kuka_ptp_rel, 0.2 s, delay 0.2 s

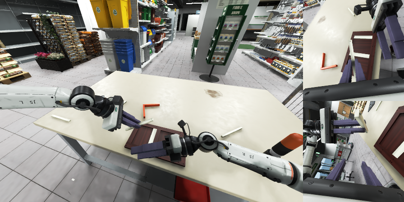R joints 46 45 -73 113 -56 32 8, 344 66 123, -8 97 -24, 19 -22 -96, 62. L joints 111 50 -120 117 -84 34 -25, 475 86 136, 28 -54 -79, -96 -13 -25, 12. Torso joints 303. Base. Head 2 38. Camera 157 4 526, 79 3 -61, 4 -100 0

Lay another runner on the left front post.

L: PTP_REL {A1 0.09, A2 -3.62, A3 -0.35, A4 -2.48, A5 1.22, A6 2.59, A7 8.07}
L: GRIP(0.0)
